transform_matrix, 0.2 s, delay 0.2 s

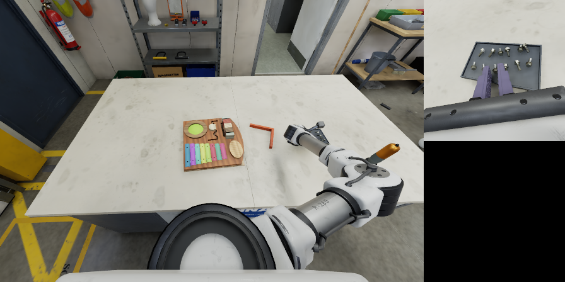R 762 -526 25, 34 -78 -53, -92 -40 0, 13. Base. Head 0 52. Camera 245 0 654, 62 0 -79, 0 -100 0
matrix: 0.215 -0.916 0.340 0.762 -0.483 -0.402 -0.778 -0.526 0.849 0.003 -0.529 0.025; gripper: 0.013
base: 0.000 0.000 0.000
head: -0.001 0.907

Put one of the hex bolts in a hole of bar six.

matrix: 0.214 -0.915 0.342 0.763 -0.482 -0.403 -0.778 -0.528 0.849 0.002 -0.528 0.021
head: -0.002 0.907
